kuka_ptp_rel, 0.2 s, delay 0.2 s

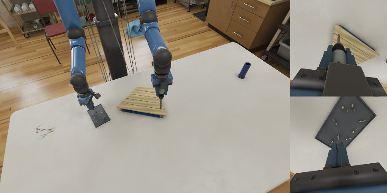R joints 11 -2 82 -1 -78 110, 416 -283 49, 3 -2 -100, 86 -52 4, 5. L joints -13 30 64 0 -94 0, 601 98 193, -1 0 -100, -22 -98 0, 33. Torso joints 821. Base. Camera 1102 -160 832, -61 20 -76, 38 92 -6

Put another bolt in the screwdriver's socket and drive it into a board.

R: PTP_REL {A1 0.13, A2 0.35, A3 -1.54, A4 -0.04, A5 1.25, A6 1.10}
R: GRIP(7.6)
L: GRIP(0.0)
